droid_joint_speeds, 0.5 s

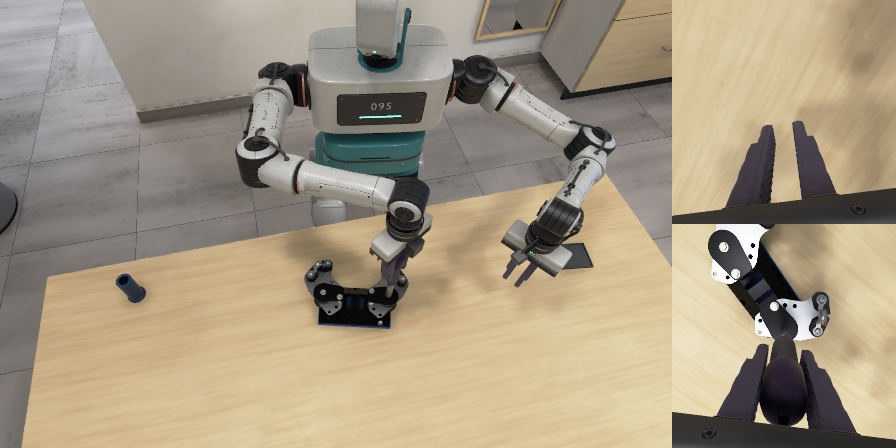R joints 103 7 -89 74 -79 96 28, 482 11 235, 1 0 -100, -65 76 0, 35. L joints 72 55 -62 99 81 -104 -4, 473 309 150, 1 0 -100, -71 -71 0, 20. Torso joints 323. Base. Camera 926 -127 1114, -54 1 -84, 4 100 -1

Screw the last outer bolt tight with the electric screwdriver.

[-0.01, 0.01, 0.00, 0.01, 0.00, -0.01, 0.00, 0.81, 0.00, 0.00, 0.00, 0.00, 0.00, 0.00, 0.00, 0.84, 0.000, 0.000, 0.000, 0.000]
